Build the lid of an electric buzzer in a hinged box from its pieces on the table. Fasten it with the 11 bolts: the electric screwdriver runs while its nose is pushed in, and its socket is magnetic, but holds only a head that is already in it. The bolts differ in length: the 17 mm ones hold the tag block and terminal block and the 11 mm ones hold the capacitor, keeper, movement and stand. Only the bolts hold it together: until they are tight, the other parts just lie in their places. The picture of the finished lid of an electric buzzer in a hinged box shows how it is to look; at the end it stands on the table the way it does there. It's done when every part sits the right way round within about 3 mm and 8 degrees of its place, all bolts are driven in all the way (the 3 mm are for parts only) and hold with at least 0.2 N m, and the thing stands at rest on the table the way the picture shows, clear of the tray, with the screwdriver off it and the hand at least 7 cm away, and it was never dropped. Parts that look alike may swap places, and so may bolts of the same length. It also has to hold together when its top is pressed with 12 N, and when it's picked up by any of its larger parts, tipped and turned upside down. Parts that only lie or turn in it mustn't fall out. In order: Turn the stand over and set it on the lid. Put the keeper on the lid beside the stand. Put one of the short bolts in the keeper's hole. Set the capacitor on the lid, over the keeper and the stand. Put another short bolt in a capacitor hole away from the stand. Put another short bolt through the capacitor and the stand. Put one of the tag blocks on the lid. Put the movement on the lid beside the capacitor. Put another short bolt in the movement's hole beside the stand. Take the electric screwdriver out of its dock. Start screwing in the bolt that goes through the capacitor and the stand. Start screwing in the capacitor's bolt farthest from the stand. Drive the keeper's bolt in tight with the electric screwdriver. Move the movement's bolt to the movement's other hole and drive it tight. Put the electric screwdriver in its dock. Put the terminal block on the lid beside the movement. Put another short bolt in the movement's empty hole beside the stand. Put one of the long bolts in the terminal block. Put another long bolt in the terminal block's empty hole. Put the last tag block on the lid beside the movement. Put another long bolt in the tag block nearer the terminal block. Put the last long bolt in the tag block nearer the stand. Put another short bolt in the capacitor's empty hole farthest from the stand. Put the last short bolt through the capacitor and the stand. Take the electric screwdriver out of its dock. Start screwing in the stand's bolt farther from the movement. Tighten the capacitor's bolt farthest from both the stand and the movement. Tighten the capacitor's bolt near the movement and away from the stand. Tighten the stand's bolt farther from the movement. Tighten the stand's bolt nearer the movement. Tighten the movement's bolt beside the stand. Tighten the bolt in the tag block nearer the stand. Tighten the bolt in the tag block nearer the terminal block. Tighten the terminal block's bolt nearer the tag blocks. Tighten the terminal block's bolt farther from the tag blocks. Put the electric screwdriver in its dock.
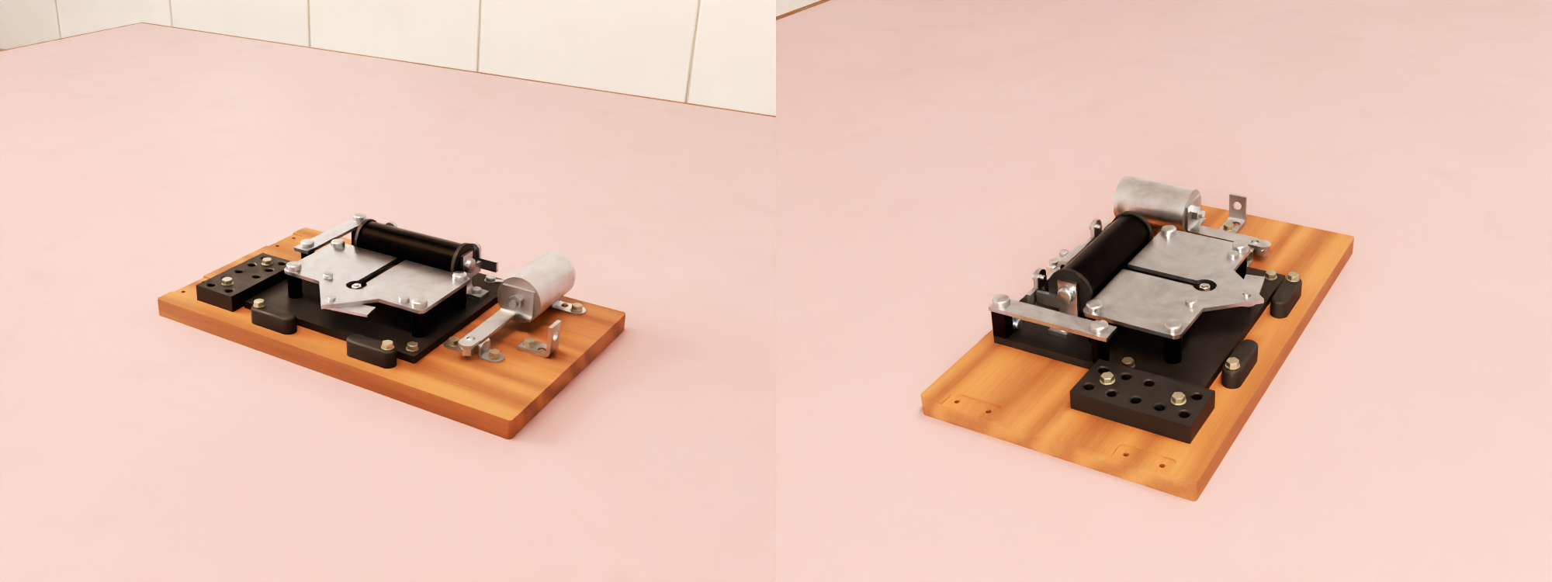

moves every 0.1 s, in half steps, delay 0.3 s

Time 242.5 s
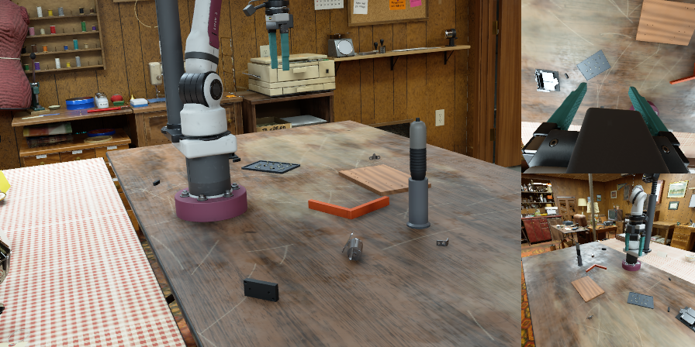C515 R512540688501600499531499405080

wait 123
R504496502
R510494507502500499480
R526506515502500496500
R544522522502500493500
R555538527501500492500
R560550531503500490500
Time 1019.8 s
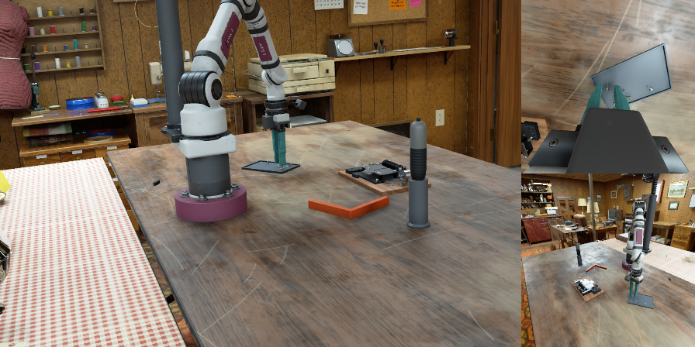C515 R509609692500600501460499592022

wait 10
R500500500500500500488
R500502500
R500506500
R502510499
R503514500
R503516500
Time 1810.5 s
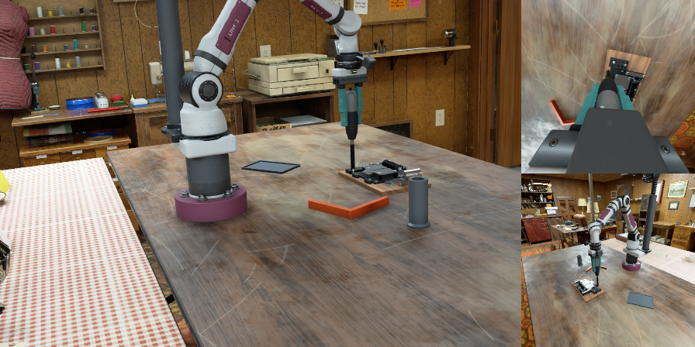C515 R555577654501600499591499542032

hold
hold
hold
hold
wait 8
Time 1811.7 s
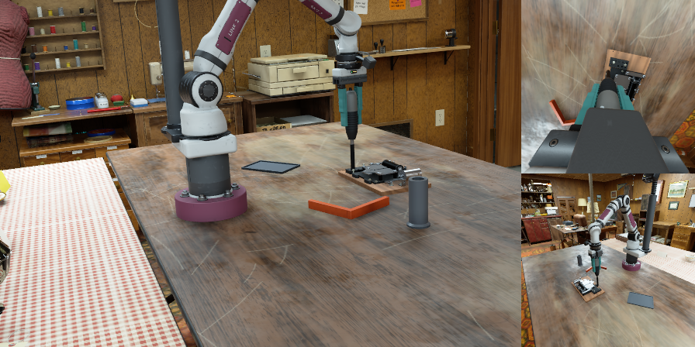C515 R555577654501600499591499542032

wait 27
R498498501
R497498502
R498496504
R499494506
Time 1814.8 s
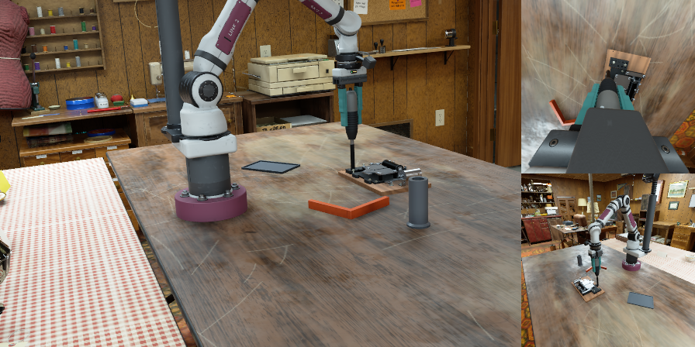C515 R555577654501600499591499542032

R499490506
R498488504
R500490503
R500492500
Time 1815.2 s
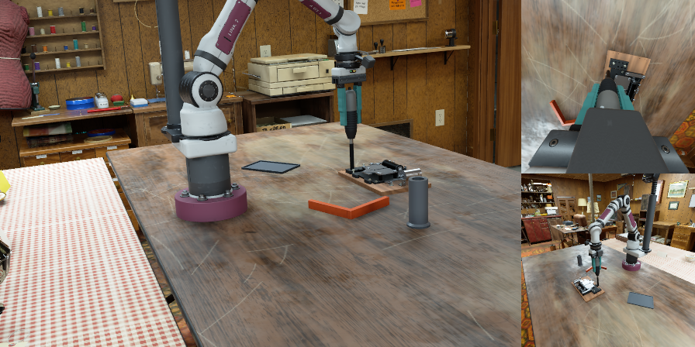C515 R555576655501600499591499542032

R500494500
hold
hold
hold
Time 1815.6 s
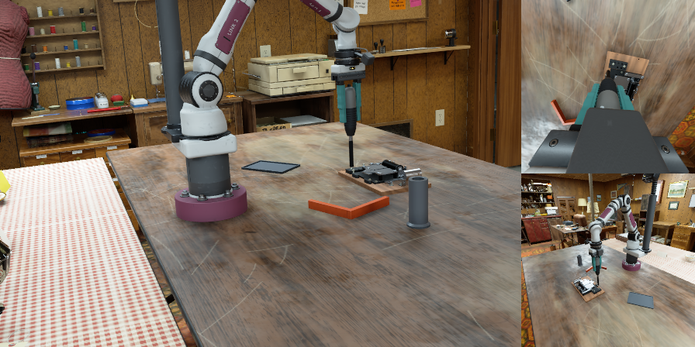C515 R555574656501600499591499542032

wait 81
R501498494
R504496485
R503498483
R501502487
R500504493
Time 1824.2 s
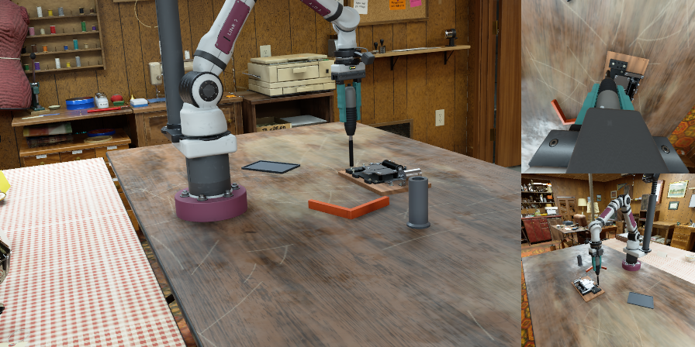C515 R555574655501600499591499542032

R500502497
R502502499
hold
hold
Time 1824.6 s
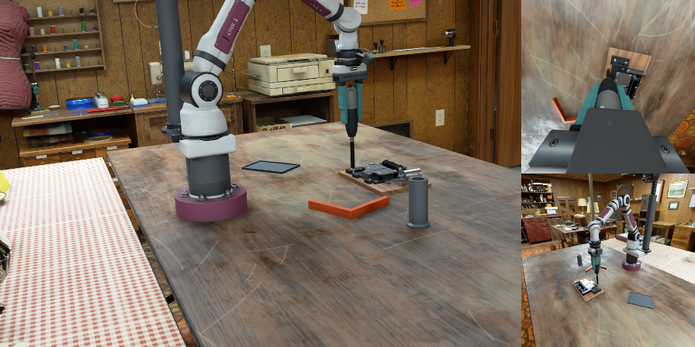C515 R555575653501600499591499542032

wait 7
R500500500
R500502500
R500502500
R500502500
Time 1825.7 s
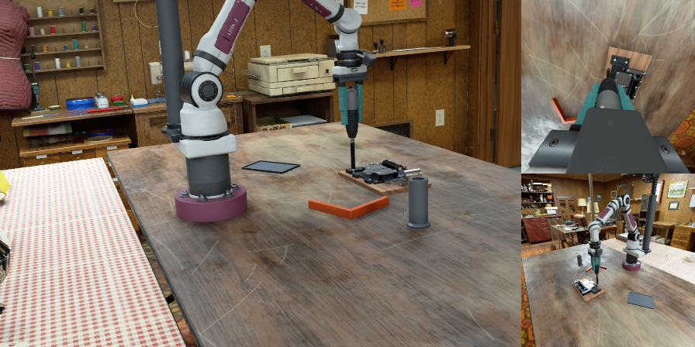C515 R555575653501600499591499542032

hold
R501500502
hold
R501502502
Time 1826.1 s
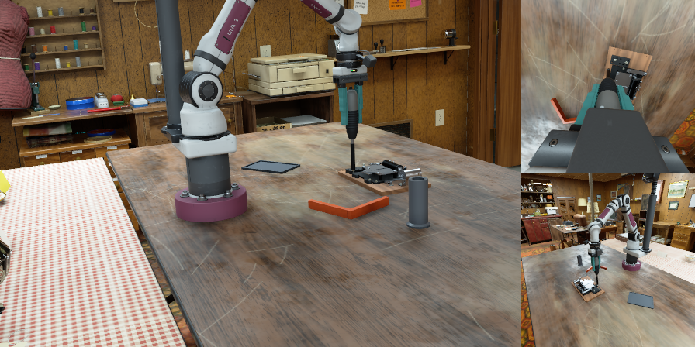C515 R555576652501600499591499542032

hold
R500504500502500499500
hold
R500504500
hold
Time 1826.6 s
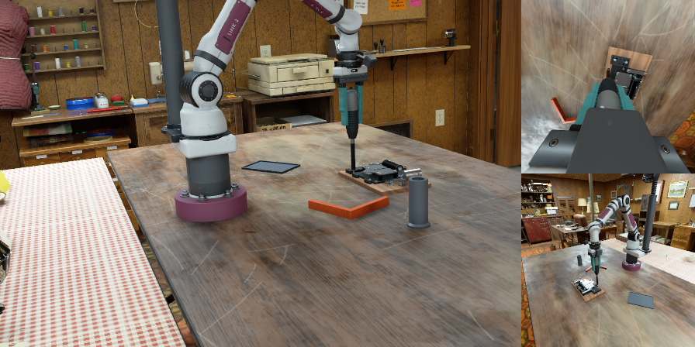C515 R555576653501600499591500542032

hold
hold
hold
hold
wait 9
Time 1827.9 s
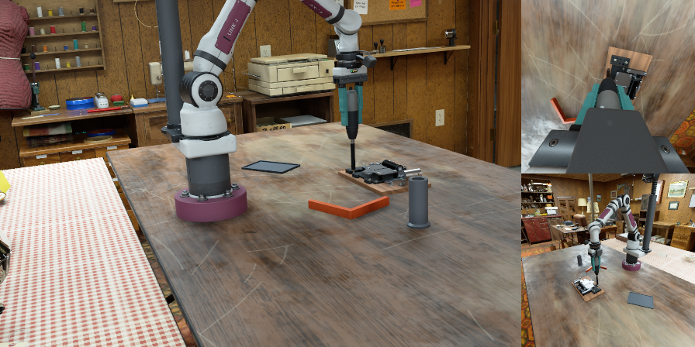C515 R555576653501600499591499542032

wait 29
R501502502
hold
hold
R502504503
hold
hold
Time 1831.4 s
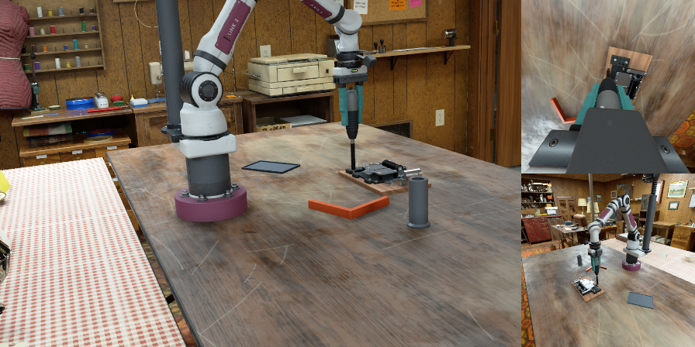C515 R555576653501600499591500542032

R501504502
hold
hold
R501504502
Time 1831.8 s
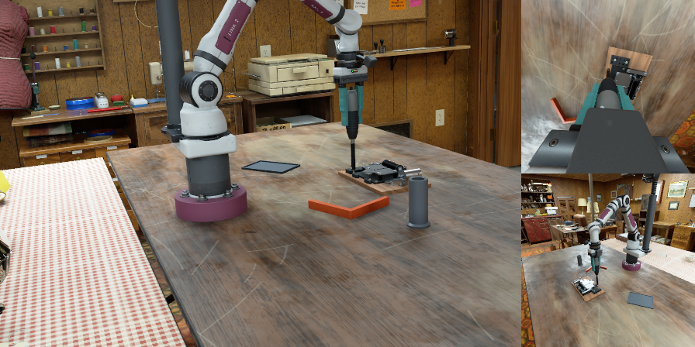C515 R556576653501600498591500542032

hold
hold
hold
hold
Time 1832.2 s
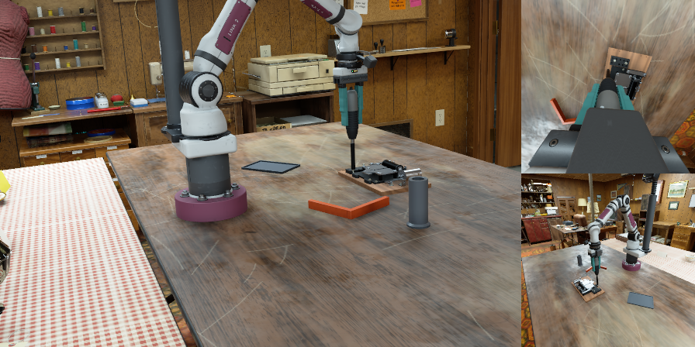C515 R556576653501600500591499542032

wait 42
R499502498
hold
R499502498
hold
R498502497
hold
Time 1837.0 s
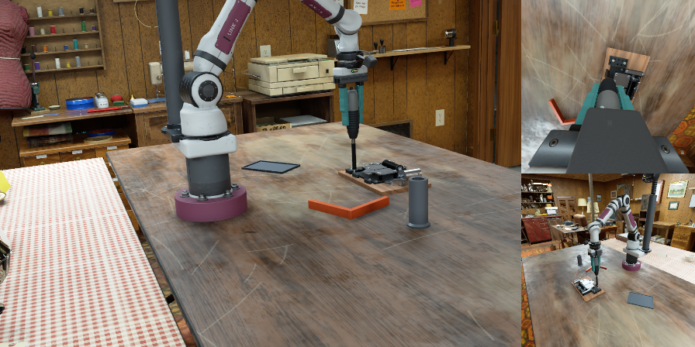C515 R556576653502600500591498542032

hold
hold
hold
hold
hold
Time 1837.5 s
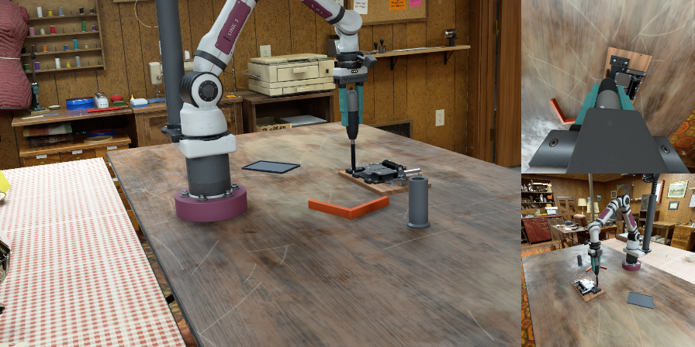C515 R556576653501600499591499542032

hold
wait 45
R503502500
R502504499
hold
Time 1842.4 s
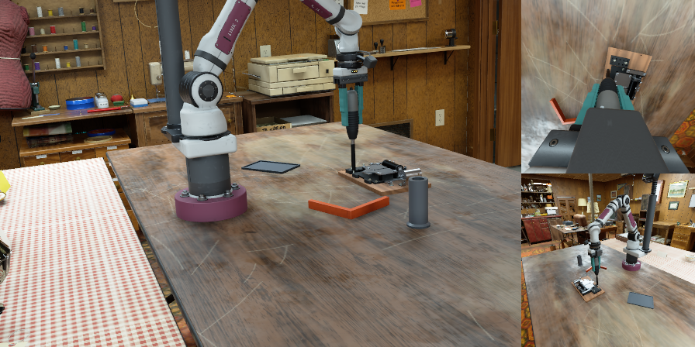C515 R556576653501600499591499542032

R500504500
R500506500
hold
hold
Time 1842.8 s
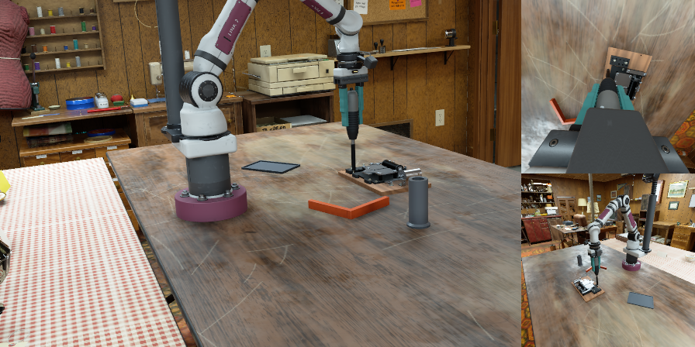C515 R556576653501600499591499542032

hold
hold
hold
hold
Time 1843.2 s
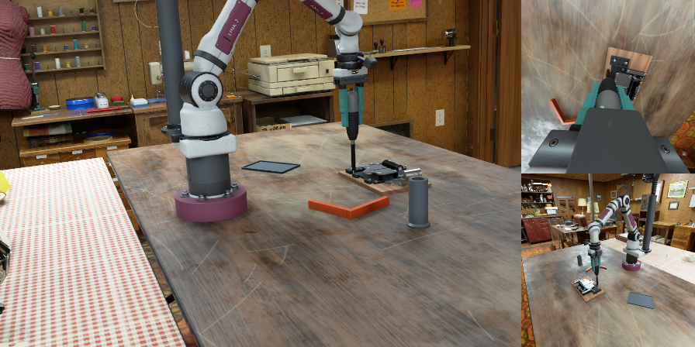C515 R556577653501600499591499542032

hold
hold
hold
hold
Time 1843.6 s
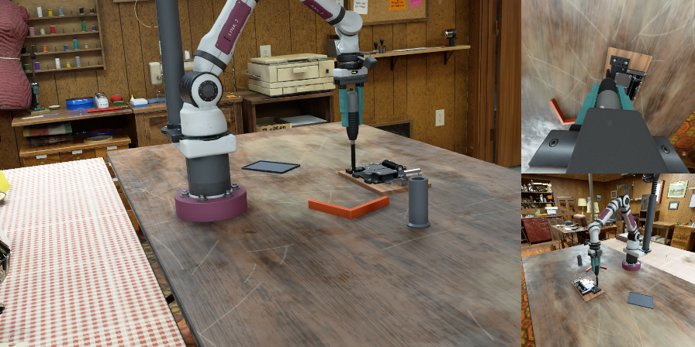C515 R556577653501600499591499542032

hold
hold
R501506502
hold
R500506500
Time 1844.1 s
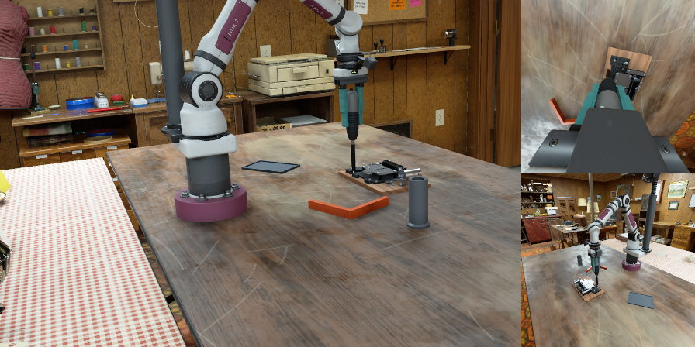C515 R556577653501600499591499542032

hold
hold
hold
R500506500
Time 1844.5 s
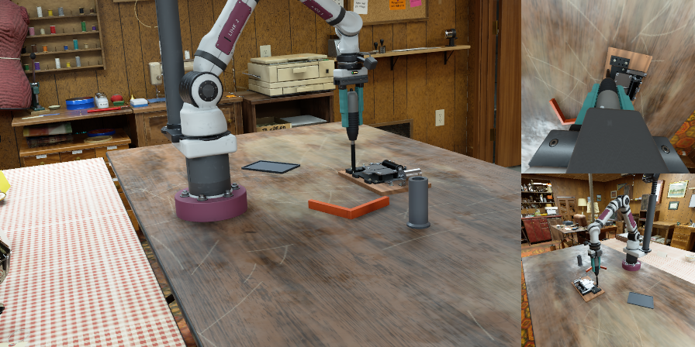C515 R556577653501600499591500542032

hold
R500506500
R500506500
hold
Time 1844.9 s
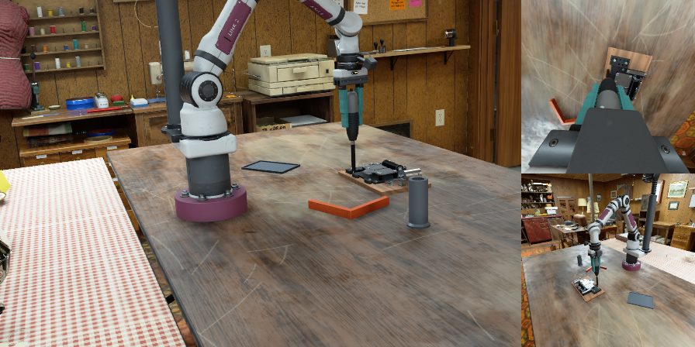C515 R556577653501600499591499542032

R500506500
hold
hold
R500506500
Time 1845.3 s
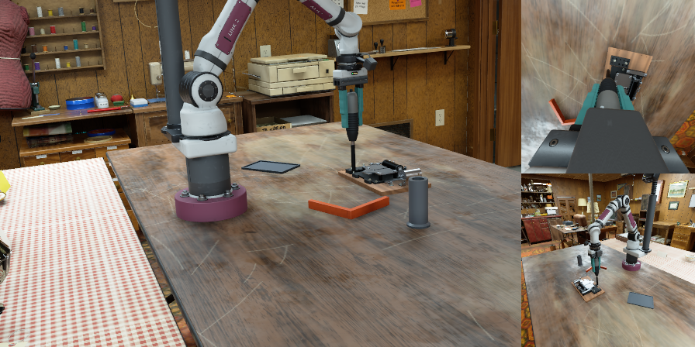C515 R556577653501600499591499542032

hold
R500506500
hold
R500506500
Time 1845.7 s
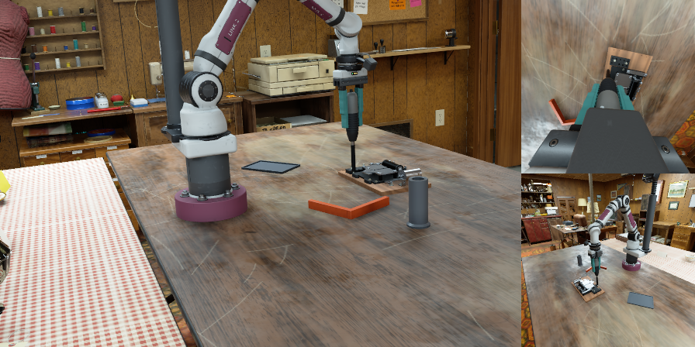C515 R556578653501600499591499542032

hold
R500506500
hold
R500506500
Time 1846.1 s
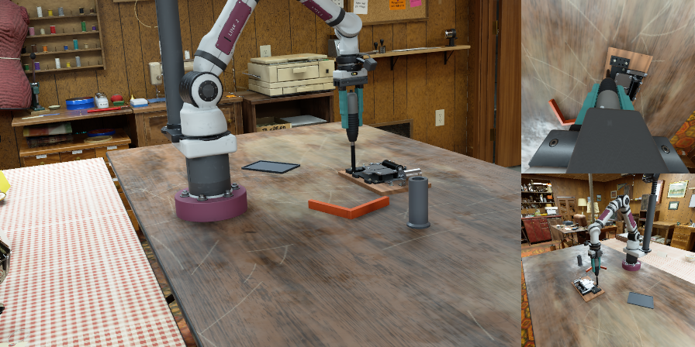C515 R556578653501600499591499542032

R500508500
hold
hold
R502508499
